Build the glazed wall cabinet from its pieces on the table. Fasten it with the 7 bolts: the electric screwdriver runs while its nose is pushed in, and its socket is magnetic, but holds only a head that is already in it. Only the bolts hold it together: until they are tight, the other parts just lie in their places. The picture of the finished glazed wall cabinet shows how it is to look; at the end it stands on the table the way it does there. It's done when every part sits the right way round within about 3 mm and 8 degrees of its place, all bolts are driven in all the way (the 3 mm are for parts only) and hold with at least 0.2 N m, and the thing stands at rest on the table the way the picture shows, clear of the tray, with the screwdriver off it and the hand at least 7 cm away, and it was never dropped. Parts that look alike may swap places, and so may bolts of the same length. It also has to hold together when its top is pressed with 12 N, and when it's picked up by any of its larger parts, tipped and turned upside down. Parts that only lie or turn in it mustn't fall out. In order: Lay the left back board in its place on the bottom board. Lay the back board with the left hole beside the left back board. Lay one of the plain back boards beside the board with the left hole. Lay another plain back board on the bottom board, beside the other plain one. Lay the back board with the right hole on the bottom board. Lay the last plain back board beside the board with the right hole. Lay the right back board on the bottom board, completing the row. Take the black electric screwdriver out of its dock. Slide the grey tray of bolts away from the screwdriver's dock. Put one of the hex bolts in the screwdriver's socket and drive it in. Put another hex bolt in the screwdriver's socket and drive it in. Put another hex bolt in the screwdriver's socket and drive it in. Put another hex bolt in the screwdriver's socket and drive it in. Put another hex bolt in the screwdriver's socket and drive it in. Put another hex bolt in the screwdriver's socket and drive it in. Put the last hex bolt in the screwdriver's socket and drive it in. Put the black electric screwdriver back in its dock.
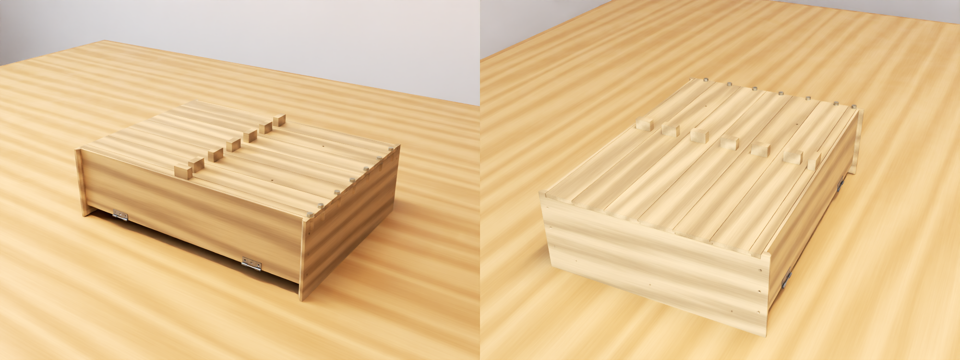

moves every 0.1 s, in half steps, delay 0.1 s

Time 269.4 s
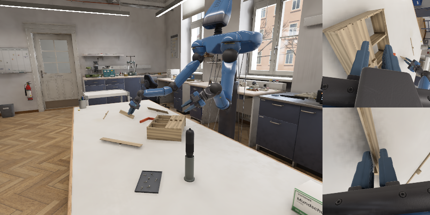C513 R419618691447585504426457447004e528556705 L532572543418556513457425550025e616577596

hold
hold
R502494502
R502474502
R500454500
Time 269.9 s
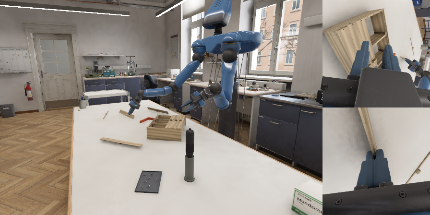C513 R420617691448585504426458447004e529557706 L532572543418556513457425550025e616577596

R502448498
R504456498
R502476498
hold
